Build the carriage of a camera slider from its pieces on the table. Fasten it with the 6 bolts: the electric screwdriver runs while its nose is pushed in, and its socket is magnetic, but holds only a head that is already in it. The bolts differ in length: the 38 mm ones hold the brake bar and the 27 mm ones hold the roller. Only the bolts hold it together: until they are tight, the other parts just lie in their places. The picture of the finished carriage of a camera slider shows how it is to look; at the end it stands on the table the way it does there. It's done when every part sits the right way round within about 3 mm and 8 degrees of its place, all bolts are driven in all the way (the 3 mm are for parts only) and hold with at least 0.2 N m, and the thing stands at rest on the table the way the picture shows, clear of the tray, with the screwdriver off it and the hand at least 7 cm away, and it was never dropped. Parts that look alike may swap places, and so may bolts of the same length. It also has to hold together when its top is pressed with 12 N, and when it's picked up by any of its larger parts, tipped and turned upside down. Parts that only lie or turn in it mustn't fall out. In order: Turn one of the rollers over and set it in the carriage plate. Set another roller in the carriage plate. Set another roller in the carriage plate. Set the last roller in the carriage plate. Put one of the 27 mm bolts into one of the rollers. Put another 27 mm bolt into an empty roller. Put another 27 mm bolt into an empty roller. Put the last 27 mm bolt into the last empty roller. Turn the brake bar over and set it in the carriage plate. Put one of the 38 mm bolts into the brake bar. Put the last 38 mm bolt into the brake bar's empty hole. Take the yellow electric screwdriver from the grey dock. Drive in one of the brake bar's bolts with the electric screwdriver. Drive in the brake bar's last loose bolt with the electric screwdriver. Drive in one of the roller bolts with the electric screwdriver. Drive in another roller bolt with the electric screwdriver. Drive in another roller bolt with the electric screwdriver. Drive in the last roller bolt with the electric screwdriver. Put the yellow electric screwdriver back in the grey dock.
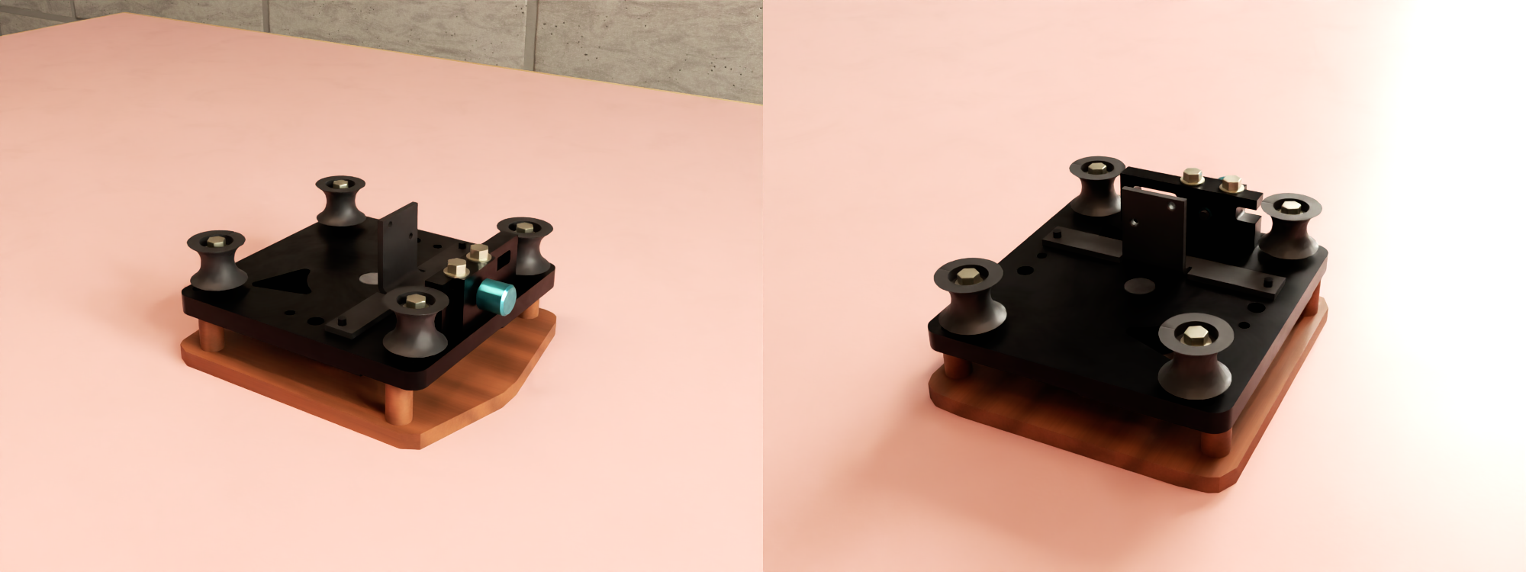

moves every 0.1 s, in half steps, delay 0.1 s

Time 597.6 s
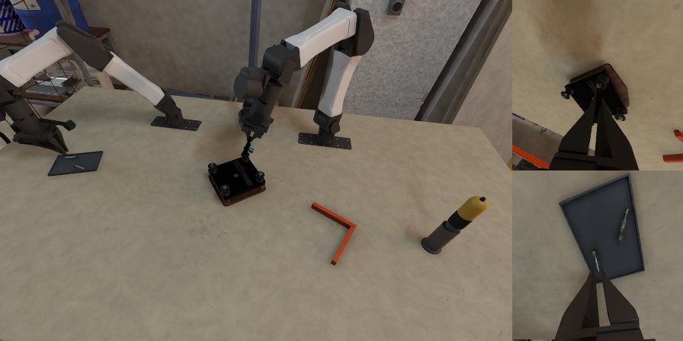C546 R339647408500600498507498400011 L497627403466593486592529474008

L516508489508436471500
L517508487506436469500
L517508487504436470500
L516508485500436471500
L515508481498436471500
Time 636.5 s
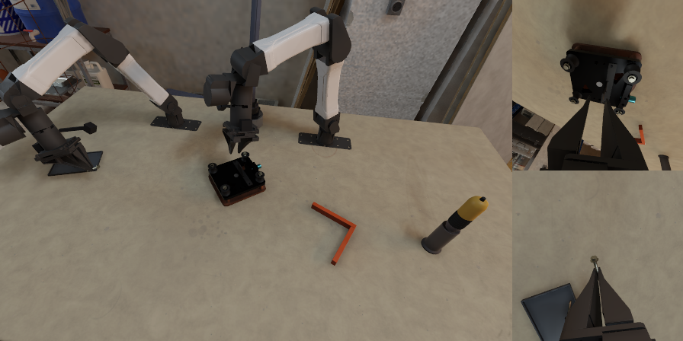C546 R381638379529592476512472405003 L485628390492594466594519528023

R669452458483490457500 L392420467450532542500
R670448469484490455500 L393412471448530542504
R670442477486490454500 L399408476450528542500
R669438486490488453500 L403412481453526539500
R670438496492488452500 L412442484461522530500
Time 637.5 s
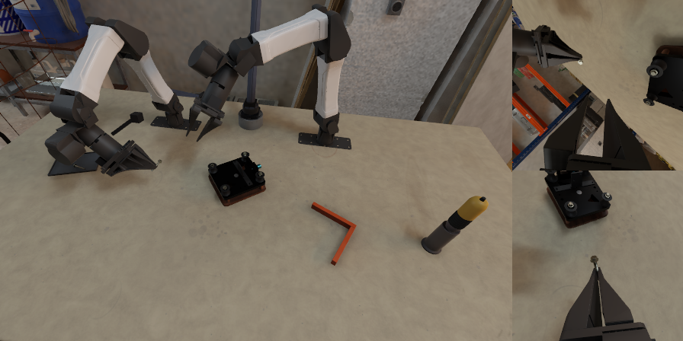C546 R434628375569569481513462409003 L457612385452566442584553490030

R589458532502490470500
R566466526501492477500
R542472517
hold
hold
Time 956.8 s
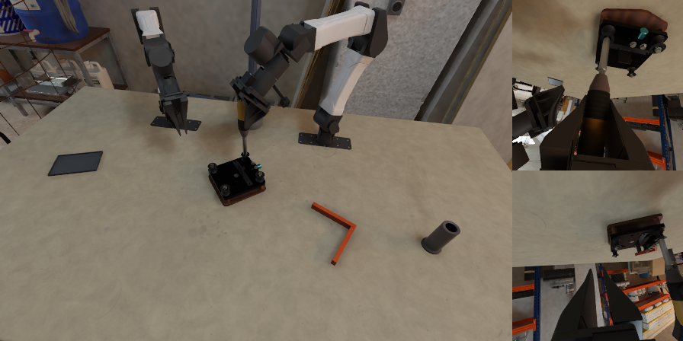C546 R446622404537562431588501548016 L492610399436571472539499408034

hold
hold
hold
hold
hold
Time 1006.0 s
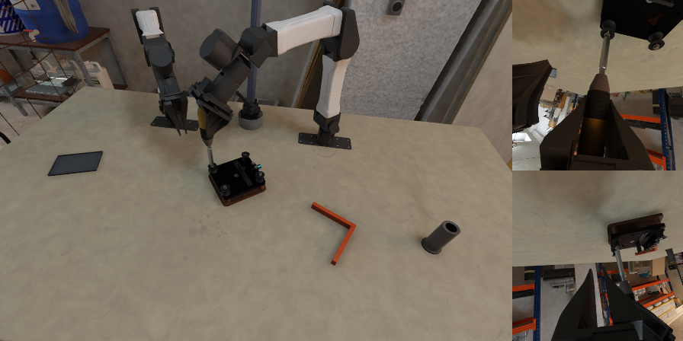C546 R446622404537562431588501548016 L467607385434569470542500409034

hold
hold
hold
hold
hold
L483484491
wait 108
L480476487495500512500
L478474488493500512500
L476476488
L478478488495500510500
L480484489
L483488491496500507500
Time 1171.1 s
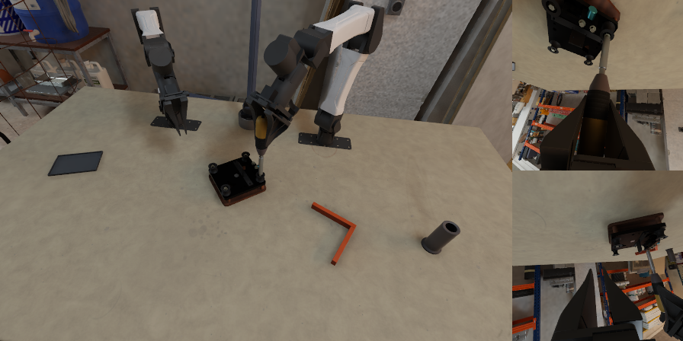C546 R446622404537562431588501548016 L505608377447570452566499425034

L479474479
L482478480
L484482482493500506500
L487486483
hold
hold
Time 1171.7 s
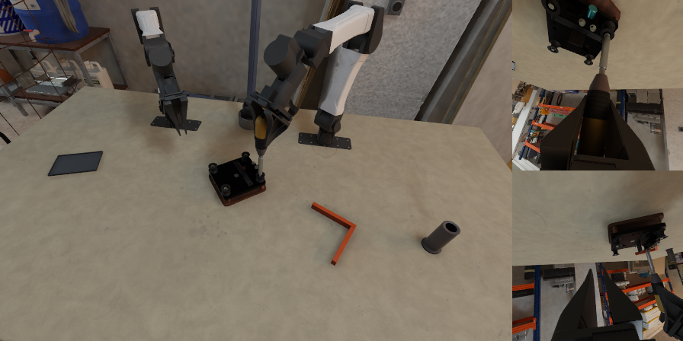C546 R446622404537562431588501548016 L505608376447570452566499425034

L487486485
hold
hold
hold
hold
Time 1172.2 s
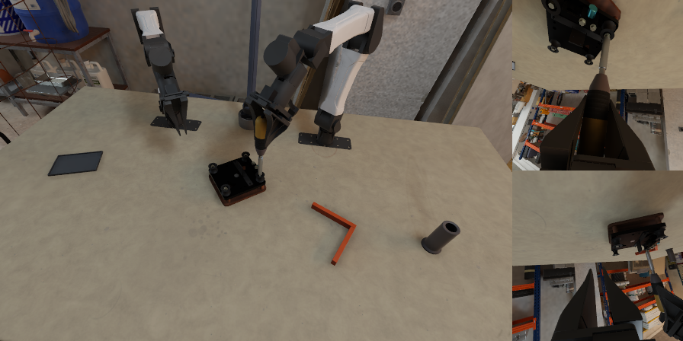C546 R446622404537562431588501548016 L505608376447570452566499425034

hold
hold
hold
hold
hold
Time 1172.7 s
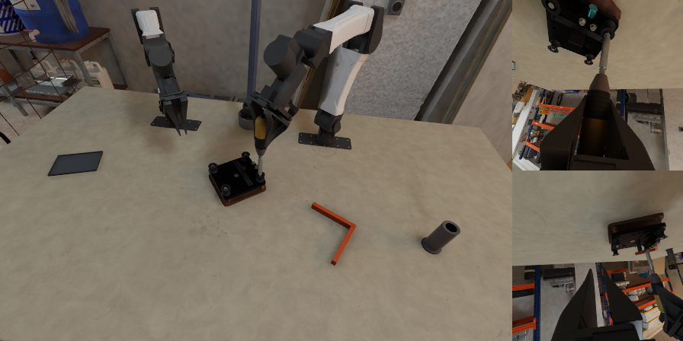C546 R446622404537562431588501548016 L505608376447570452566499425034

hold
hold
hold
hold
hold
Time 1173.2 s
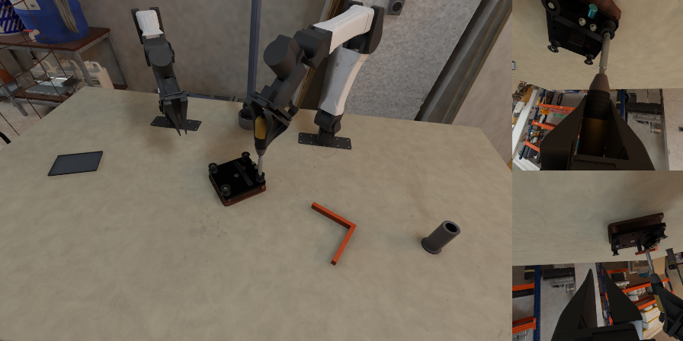C546 R446622404537562431588501548016 L504608376447570452566499425034

hold
hold
hold
hold
hold
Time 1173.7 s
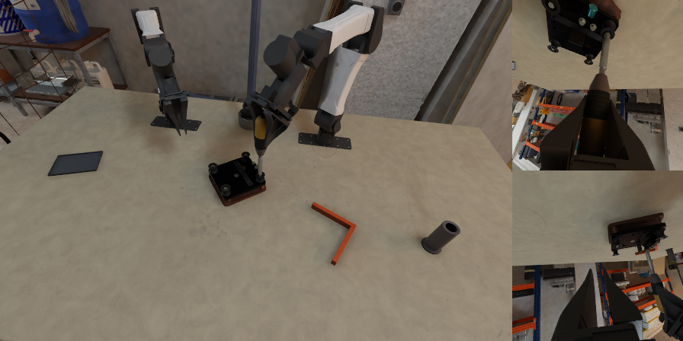C546 R446622404537562431588501548016 L504608376446570452566499425034

hold
hold
hold
hold
hold
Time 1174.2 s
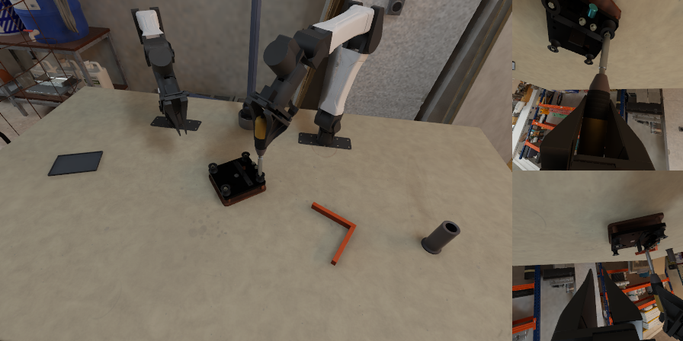C546 R446622404537561431588501548016 L504608376446570452566499425034

hold
hold
hold
hold
hold
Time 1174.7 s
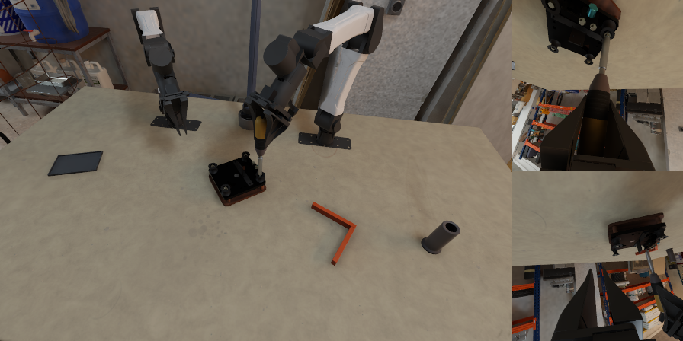C546 R446622404537561431588501548016 L504608376446570452566499425034

hold
hold
hold
hold
hold
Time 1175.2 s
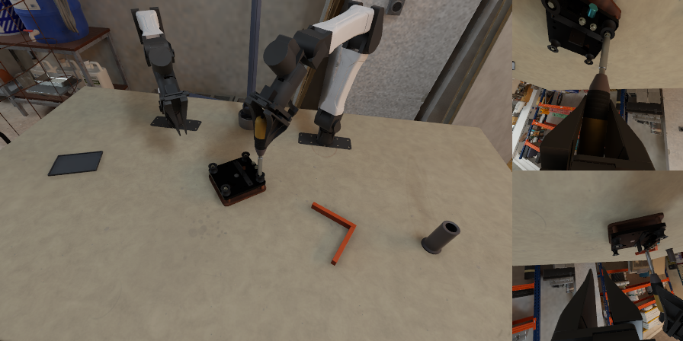C546 R446622404537561431588501548016 L504608376446570452566499425034

hold
hold
hold
hold
hold
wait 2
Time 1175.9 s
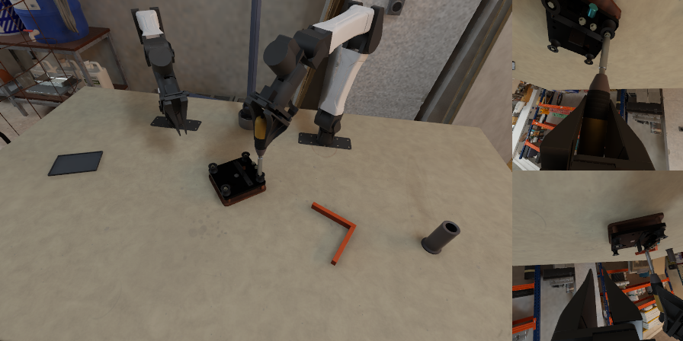C546 R446622404537561431588501548016 L504608376446570452566499425034

hold
hold
hold
hold
hold
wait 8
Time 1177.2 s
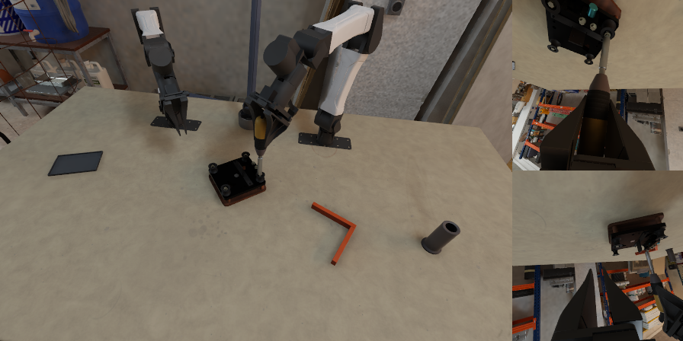C546 R446622404537561431588501548016 L504608376446569452566499425034

hold
hold
hold
hold
hold
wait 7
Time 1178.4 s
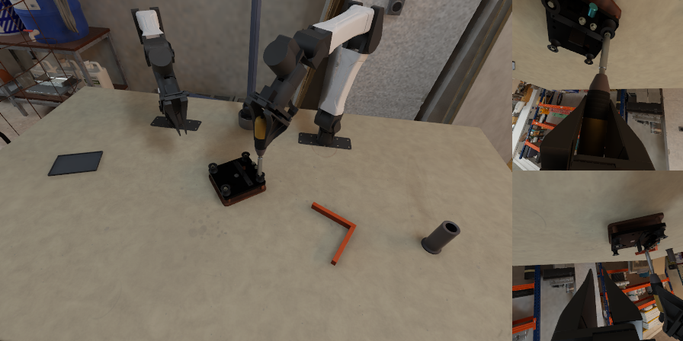C546 R446622404537561431588501548016 L504608376446569452566499425034

hold
hold
hold
hold
hold
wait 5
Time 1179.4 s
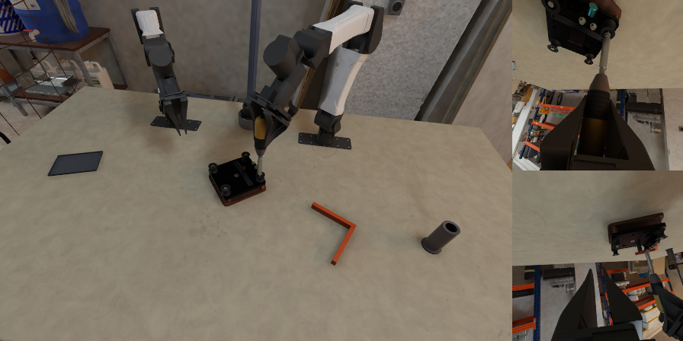C546 R446622404537561431588501548016 L504608376446569452566499425034

hold
hold
hold
hold
hold
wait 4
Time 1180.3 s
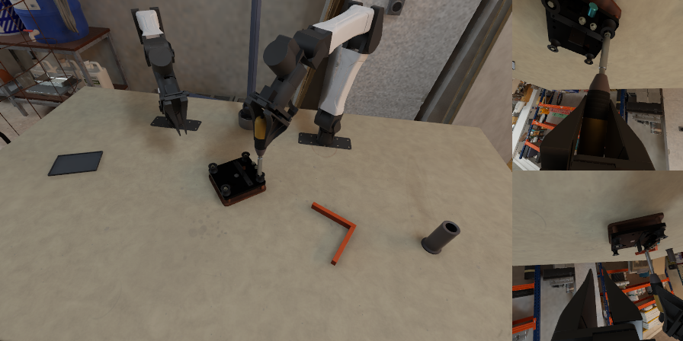C546 R446622404537561431588501548016 L504608376446569452566499425034

hold
hold
hold
hold
hold
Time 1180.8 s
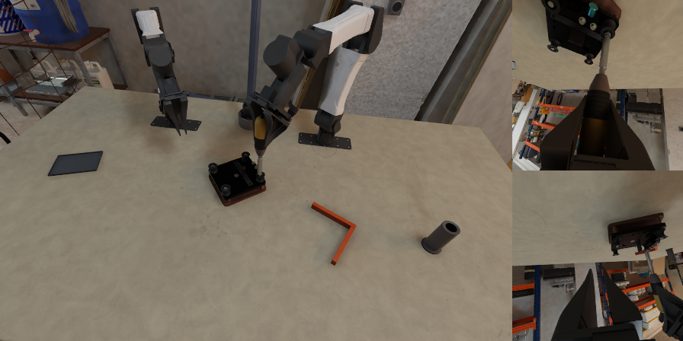C546 R446622404537561431588501548016 L504608376446569452566499425034

hold
hold
hold
hold
hold
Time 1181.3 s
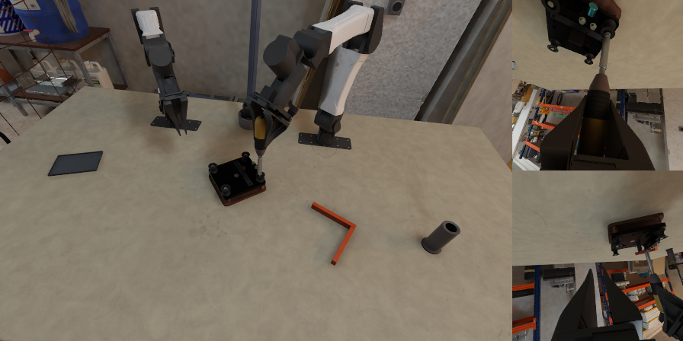C546 R446622404537561431588501548016 L504608376446569452566499425034

hold
hold
hold
hold
hold
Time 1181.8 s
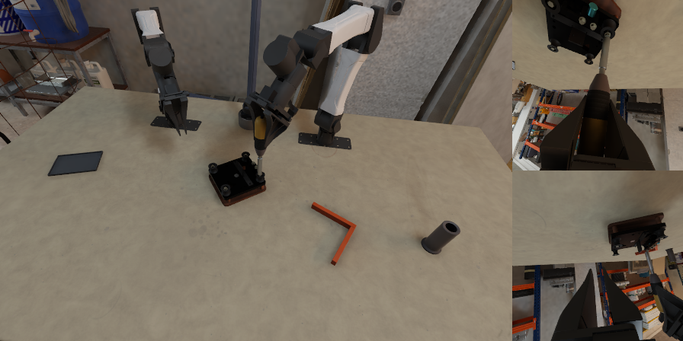C546 R446622404537561431588501548016 L504608376446569452566499425034

hold
hold
hold
hold
hold
hold
